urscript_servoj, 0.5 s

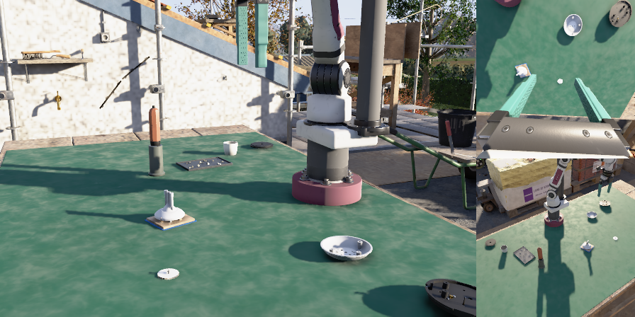R joints -39 14 79 -34 106 7, 296 239 350, -1 0 -100, 3 100 0, 80. Camera 615 1044 391, -33 -91 -24, -94 34 -1
servoj([-0.6782, 0.2362, 1.3756, -0.5864, 1.8520, 0.1150])
rq_move(0)

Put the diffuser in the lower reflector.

servoj([-0.4314, 0.1244, 1.5052, -0.5752, 1.8257, 0.1525])
rq_move(64)
